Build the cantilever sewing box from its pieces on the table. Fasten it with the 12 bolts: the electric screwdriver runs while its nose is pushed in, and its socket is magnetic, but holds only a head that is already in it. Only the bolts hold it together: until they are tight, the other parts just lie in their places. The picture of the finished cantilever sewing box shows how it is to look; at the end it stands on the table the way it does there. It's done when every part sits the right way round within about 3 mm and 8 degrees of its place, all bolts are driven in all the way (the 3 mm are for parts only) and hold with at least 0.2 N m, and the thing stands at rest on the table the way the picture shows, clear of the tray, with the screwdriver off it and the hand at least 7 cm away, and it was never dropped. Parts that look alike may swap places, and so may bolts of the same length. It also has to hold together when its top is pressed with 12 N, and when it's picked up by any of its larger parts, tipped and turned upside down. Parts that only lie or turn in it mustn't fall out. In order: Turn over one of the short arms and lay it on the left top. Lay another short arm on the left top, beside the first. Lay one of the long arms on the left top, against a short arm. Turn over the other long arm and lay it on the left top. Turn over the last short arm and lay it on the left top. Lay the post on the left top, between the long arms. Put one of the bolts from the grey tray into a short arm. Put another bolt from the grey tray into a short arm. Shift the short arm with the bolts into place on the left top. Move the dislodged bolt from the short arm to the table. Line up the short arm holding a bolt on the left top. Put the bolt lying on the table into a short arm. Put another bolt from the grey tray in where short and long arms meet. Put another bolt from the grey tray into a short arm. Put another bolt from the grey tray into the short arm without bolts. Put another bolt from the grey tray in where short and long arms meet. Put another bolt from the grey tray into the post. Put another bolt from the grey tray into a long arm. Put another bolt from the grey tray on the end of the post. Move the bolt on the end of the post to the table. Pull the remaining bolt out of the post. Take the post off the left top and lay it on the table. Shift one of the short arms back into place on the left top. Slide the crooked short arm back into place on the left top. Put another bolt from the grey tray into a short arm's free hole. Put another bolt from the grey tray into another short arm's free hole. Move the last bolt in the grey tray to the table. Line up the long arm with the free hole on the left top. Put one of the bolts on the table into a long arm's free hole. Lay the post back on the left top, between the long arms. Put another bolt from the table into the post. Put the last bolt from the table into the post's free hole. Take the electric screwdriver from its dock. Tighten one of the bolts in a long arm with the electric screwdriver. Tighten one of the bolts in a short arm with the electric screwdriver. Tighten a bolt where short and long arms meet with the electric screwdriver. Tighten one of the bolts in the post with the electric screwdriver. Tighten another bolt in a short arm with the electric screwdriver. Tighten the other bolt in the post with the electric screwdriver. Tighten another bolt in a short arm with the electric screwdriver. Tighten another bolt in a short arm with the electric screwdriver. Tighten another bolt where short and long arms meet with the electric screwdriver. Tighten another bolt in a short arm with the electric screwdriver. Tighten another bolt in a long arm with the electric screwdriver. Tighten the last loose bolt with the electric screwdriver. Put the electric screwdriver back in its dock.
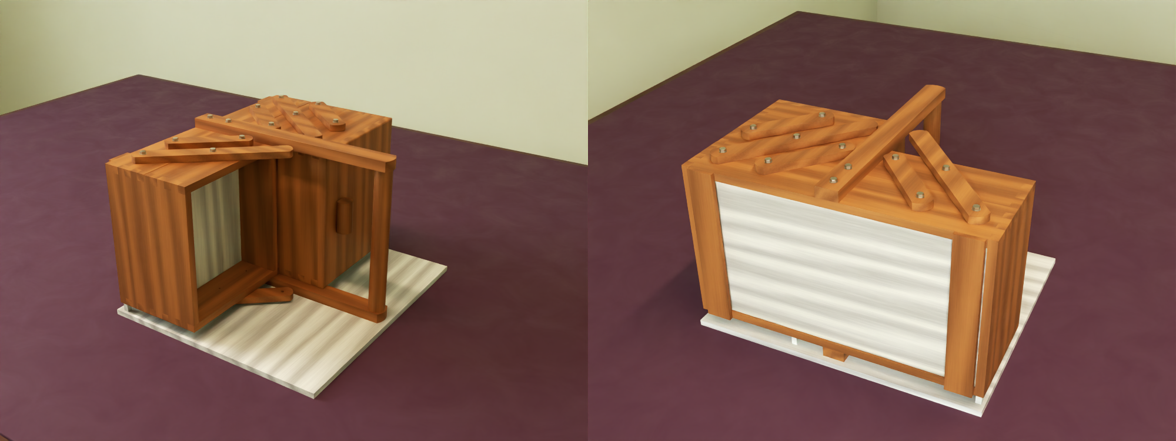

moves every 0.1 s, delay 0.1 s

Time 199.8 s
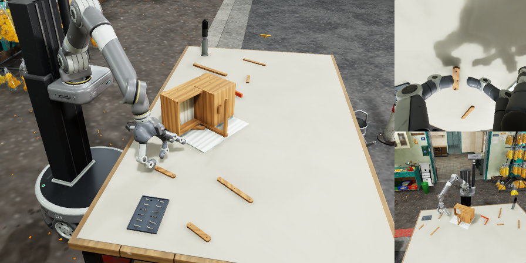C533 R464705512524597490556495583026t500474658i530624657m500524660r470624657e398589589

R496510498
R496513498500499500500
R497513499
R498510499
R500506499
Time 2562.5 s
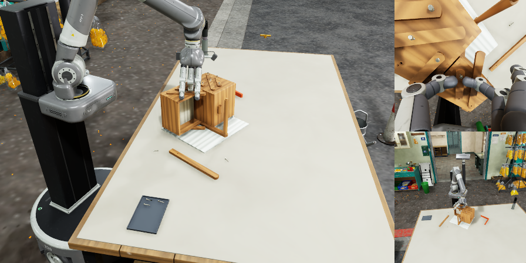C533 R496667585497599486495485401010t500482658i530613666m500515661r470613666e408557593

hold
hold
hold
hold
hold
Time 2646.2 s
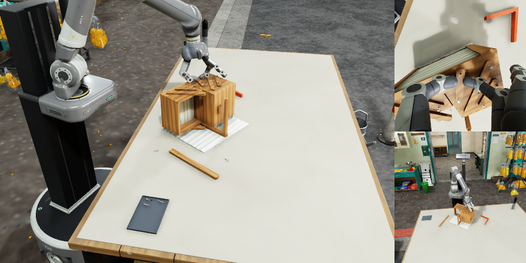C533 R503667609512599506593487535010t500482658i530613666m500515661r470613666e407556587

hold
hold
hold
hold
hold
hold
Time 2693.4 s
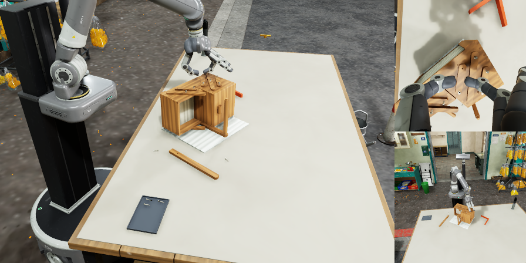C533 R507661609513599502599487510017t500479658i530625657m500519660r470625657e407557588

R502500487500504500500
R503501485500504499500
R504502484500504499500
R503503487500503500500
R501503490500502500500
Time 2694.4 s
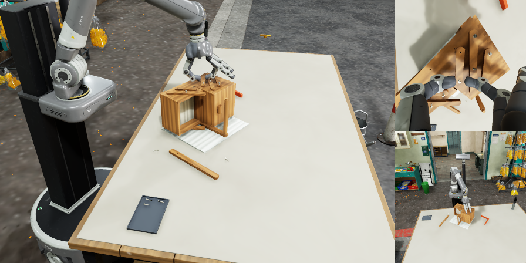C533 R508663599514599501599486501017t500479658i530625657m500519660r470625657e408557586

hold
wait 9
R500502500
R500506500
R500506500
hold
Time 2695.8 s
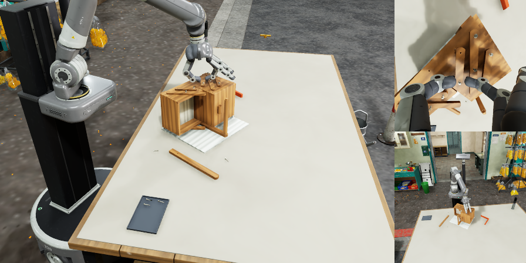C533 R509665599514599501599486501017t500479658i530625657m500519660r470625657e408557586

hold
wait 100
R500501500
R500502500
R500503500
R500503500500501500500
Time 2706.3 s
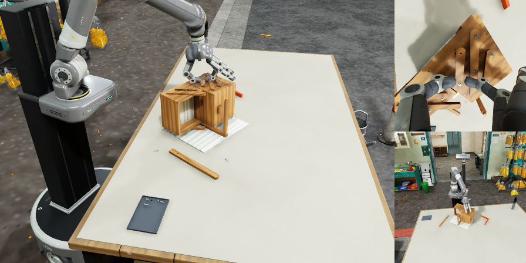C533 R509665599514599501599486501017t500479658i530625657m500519660r470625657e409557586

R500503499
R499503499
R499502500
R500501500
R500501500
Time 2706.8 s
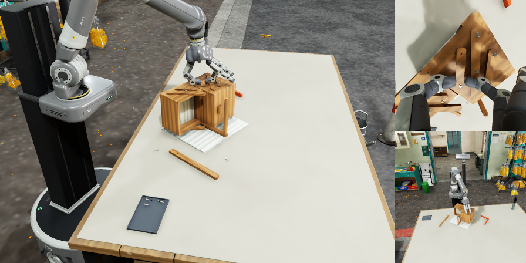C533 R508667599514599501599486500017t500479658i530625657m500519660r470625657e409558586

hold
hold
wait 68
Rt500504500m500495499
hold
Rm500495500
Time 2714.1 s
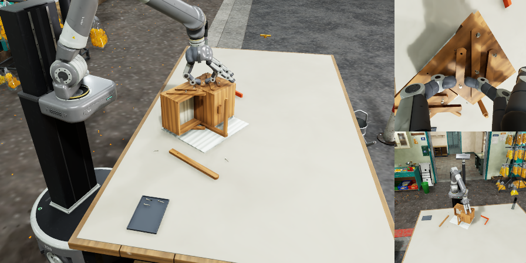C533 R508667599514599501599486500013t500481658i530625657m500517660r470625657e409558586

Rt500499500m500499500
Rt500500499i500497502m500497498r500498502
Ri500495504r500496504
Rt500502499i500493506r500494505
Ri500493505m500497499r500495504
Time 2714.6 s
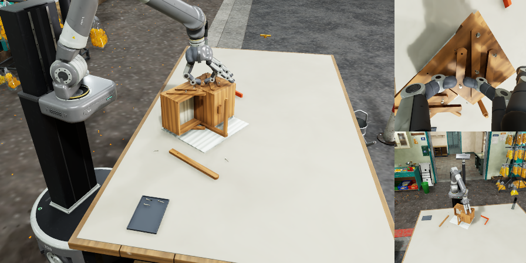C533 R508667599514599501599486500012t500481658i530621660m500516660r470622659e409558586

Ri500493506r500496503
Ri500494504r500495503
Rr500495504
Ri500498501r500495504
R500499500i500499500
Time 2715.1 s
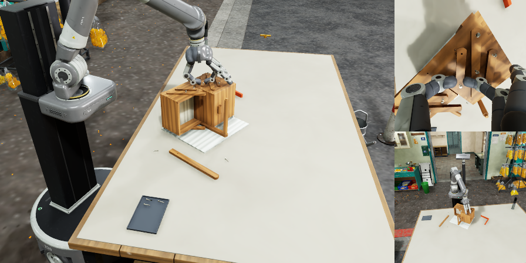C533 R508667599514599501599486500011t500481658i530612667m500516660r470615665e409558586

Rr500498501
R500498500501500500500
R499498499
R499498499501500500500
hold
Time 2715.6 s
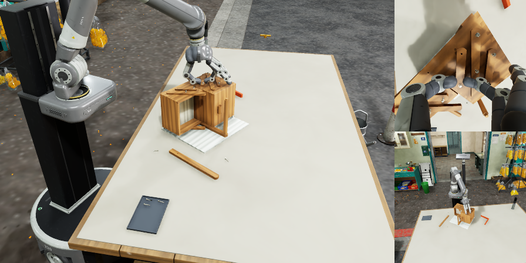C533 R508666599514599502599486500011t500481658i530611667m500516660r470612667e409557586

R500499500r500499500
hold
hold
hold
hold
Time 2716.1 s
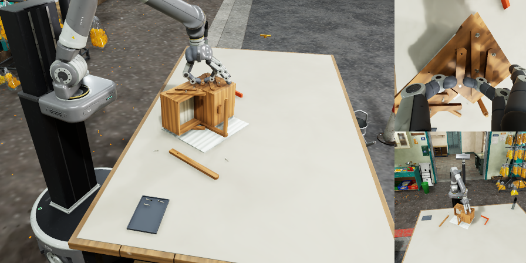C533 R508666599514599502599486500011t500481658i530611667m500516660r470611667e409557586

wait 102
R500500500500499500500
R499500500500497500500
R499500500500496500500
R499499500500496500500
R499500500500495500500
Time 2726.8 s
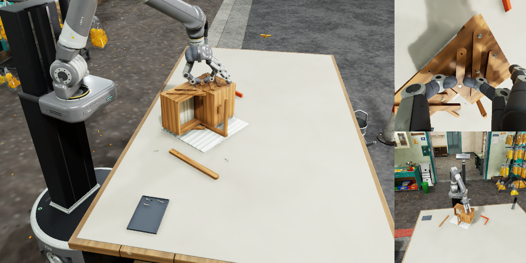C533 R508666599514599503599486505011t500481658i530611667m500516660r470611667e409557586

R499500499500496500500
R500500499500498500500
hold
R500500501501499500500
hold
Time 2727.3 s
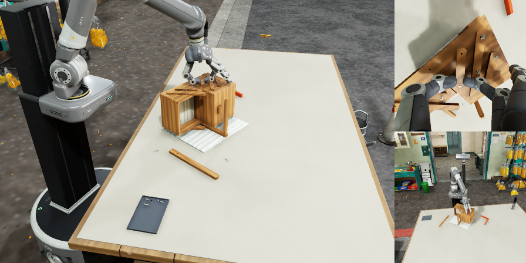C533 R508666599513599504599486510011t500481658i530611667m500516660r470611667e409557585

R500500500500500500500
hold
hold
hold
hold
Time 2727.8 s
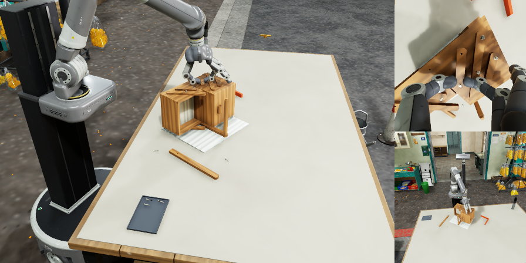C533 R508666599513599504599486510011t500481658i530611667m500516660r470611667e409557585

hold
hold
hold
hold
hold
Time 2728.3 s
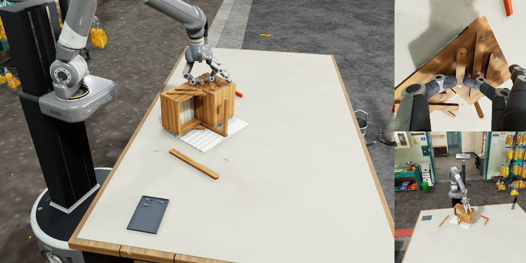C533 R508666599513599504599486510011t500481658i530611667m500516660r470611667e409557585

hold
hold
hold
hold
hold
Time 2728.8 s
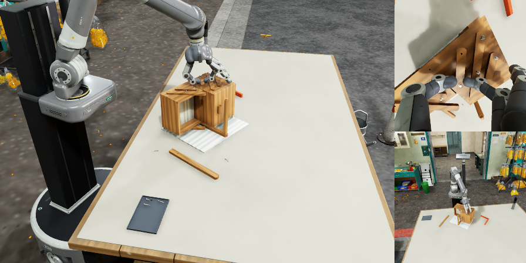C533 R508666599513599504599486510011t500481658i530611667m500516660r470611667e409557585

hold
hold
hold
hold
hold
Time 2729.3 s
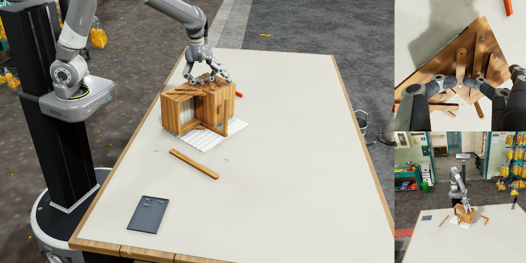C533 R508666599513599504599486510011t500481658i530611667m500516660r470611667e409557585

hold
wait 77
R499501499
R499502499
R499502499
hold
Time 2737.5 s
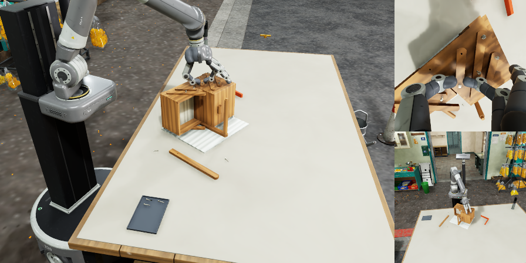C533 R508667599513599504599486510011t500481658i530611667m500516660r470611667e409557585

R500501500
R500501500
R500502500
hold
hold
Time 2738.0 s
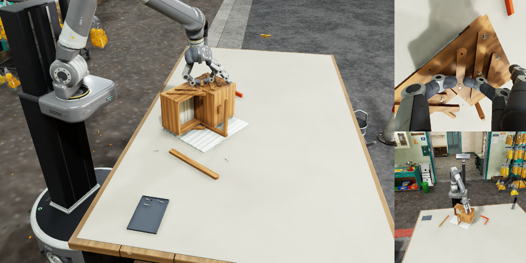C533 R508667599513599504599486510011t500481658i530611667m500516660r470611667e409557585

hold
R500501500
hold
hold
hold
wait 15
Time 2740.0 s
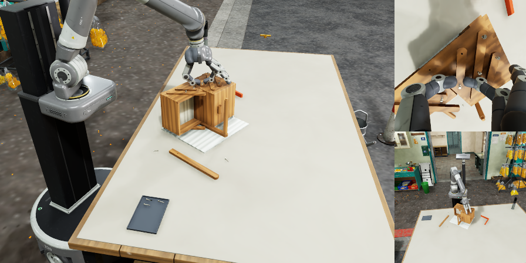C533 R508667599513599504599486510011t500481658i530611667m500516660r470611667e409557585

hold
hold
hold
hold
hold
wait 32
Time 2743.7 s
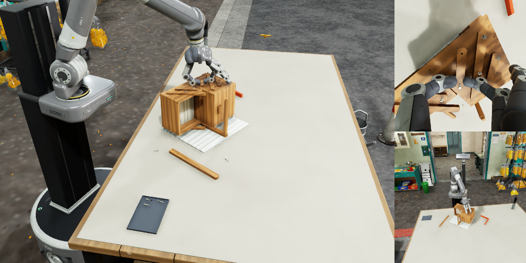C533 R508667599513599504599486510011t500481658i530611667m500516660r470611667e409557585

hold
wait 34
R499501500
hold
R500501500
hold
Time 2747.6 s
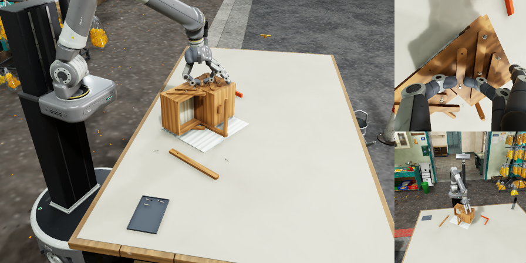C533 R507667599513599504599486510011t500481658i530611667m500516660r470611667e409557585

hold
hold
hold
hold
hold
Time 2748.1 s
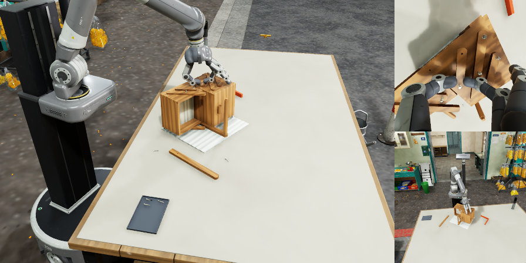C533 R507667599513599504599486510011t500481658i530611667m500516660r470611667e409557585

hold
hold
hold
hold
hold
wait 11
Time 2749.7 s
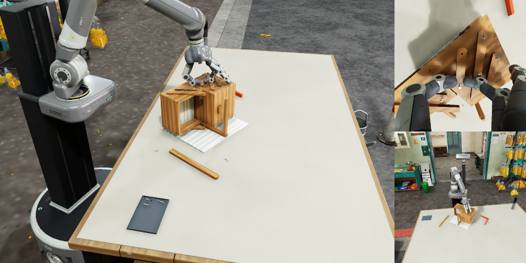C533 R507667599513599504599486510011t500482657i530611667m500516660r470611667e409557585

hold
hold
hold
hold
hold
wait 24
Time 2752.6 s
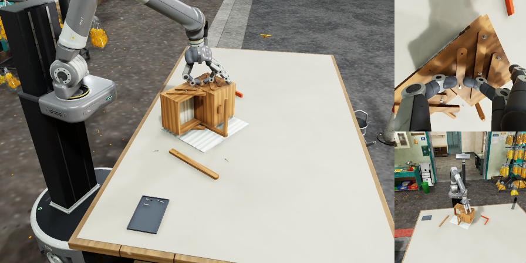C533 R507667599513599504599486510011t500482657i530611667m500515660r470611667e409557585

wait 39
R500501499
R500501498
hold
hold
hold
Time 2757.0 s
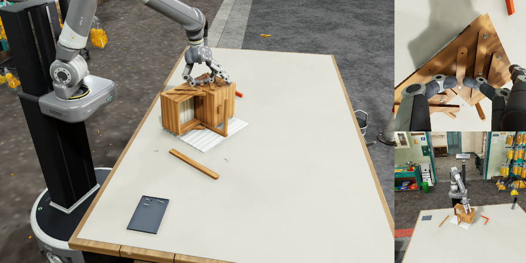C533 R507668599513599504599486510011t500482657i530611667m500515660r470611667e409557585

R500500500
R500500501
hold
hold
hold
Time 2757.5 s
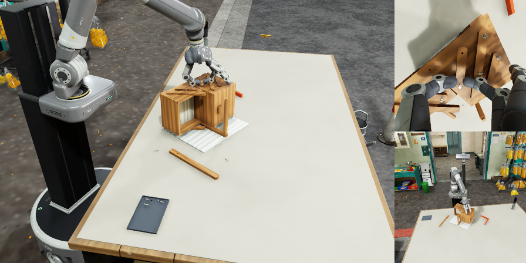C533 R507668599513599504599486510010t500482657i530611667m500515660r470611667e409557585

hold
hold
hold
hold
hold
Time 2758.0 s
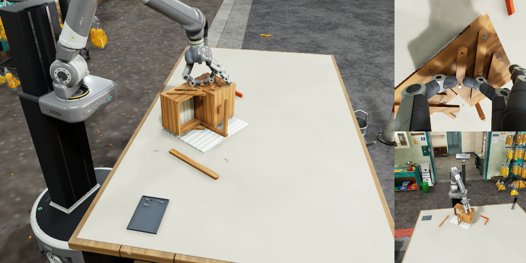C533 R507668599513599504599486510010t500482657i530611667m500515660r470611667e409557585

hold
hold
hold
hold
hold
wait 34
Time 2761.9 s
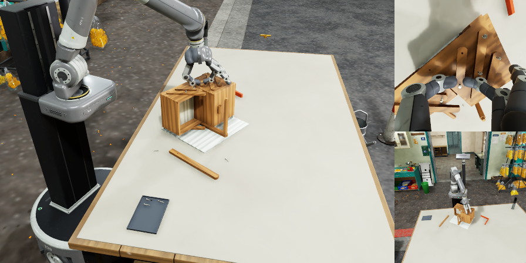C533 R507668599513599504599486510010t500482657i530611667m500515660r470611667e409557585

hold
hold
hold
hold
hold
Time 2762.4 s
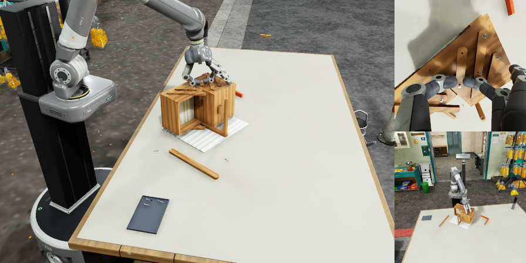C533 R507668599513599504599486510010t500482657i530611667m500515660r470611667e409557585

hold
hold
hold
hold
hold
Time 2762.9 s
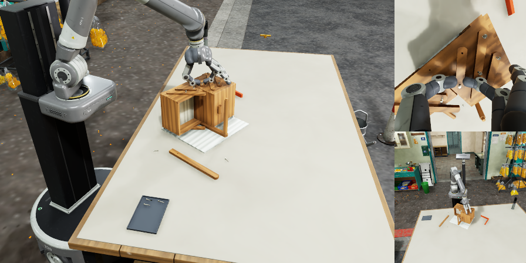C533 R507668599513599504599486510010t500482657i530611667m500515660r470611667e409557585

hold
hold
hold
hold
hold
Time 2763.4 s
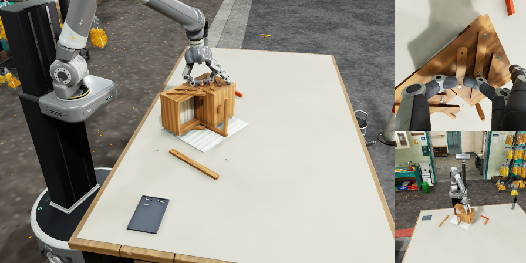C533 R507668599513599504599486510010t500482657i530611667m500515660r470611667e409557585

hold
hold
hold
hold
hold
hold
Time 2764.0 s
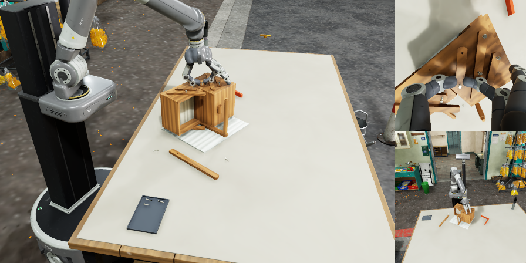C533 R507668599513599504599486510010t500482657i530611667m500515660r470611667e409557585

hold
hold
hold
hold
hold
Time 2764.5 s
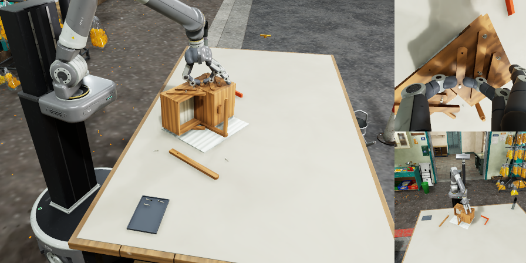C533 R507668599513599504599486510010t500482657i530611667m500515660r470611667e409557585

hold
hold
hold
hold
hold
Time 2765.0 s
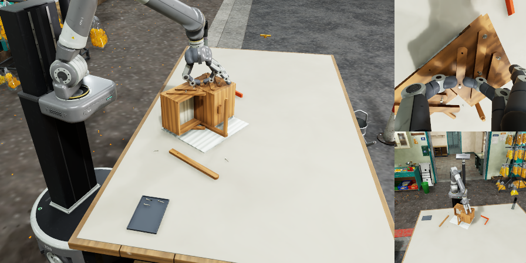C533 R507668599513599504599486510010t500482657i530611667m500515660r470611667e409557585

hold
hold
hold
hold
hold
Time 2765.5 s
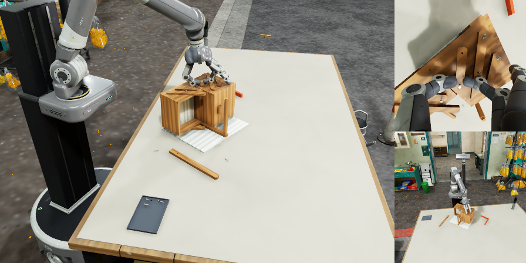C533 R507668599513599504599486510010t500482657i530611667m500515660r470611667e409557585

hold
hold
hold
hold
hold
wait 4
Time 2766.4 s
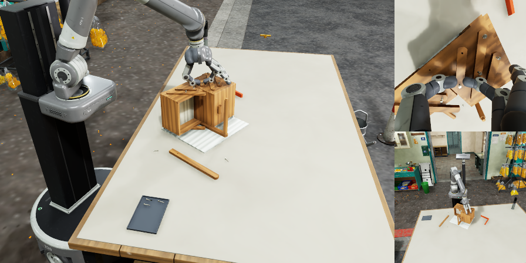C533 R507668599513599504599486510010t500482657i530611667m500515660r470611667e409557585

hold
hold
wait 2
Rm500498499
Rt500501500m500499500
Rt500499500m500501500
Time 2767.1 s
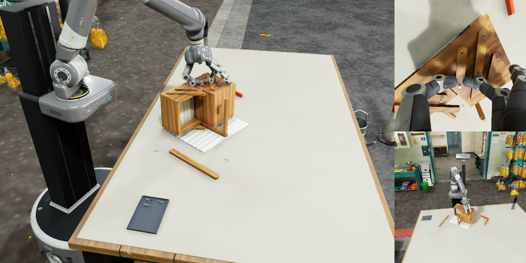C533 R507668599513599504599486510010t500482657i530611667m500515660r470611667e409557585

Rt500497500m500503500
hold
hold
hold
hold
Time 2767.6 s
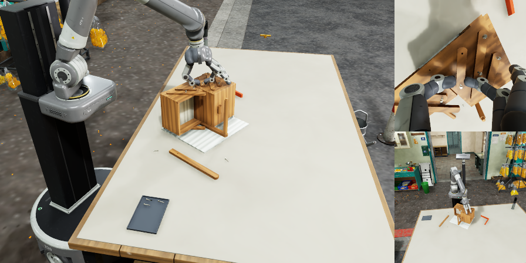C533 R507668599513599504599486510015t500480657i530611667m500518660r470611667e409557585

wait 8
Rt500499501
hold
hold
hold
hold
hold
hold
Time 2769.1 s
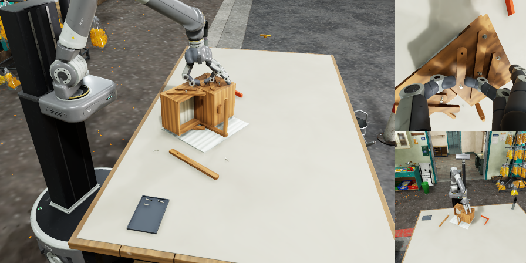C533 R508668599513599504599486510016t500479657i530611667m500518660r470611667e409557585

Rt500499500
hold
hold
hold
hold
hold
Rt500499501
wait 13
Rt500500501
hold
hold
hold
hold
hold
hold
hold
hold
Rt500499500
hold
hold
hold
hold
hold
hold
hold
hold
hold
Rt500500499
hold
hold
Rt500501500i500501499r500501499
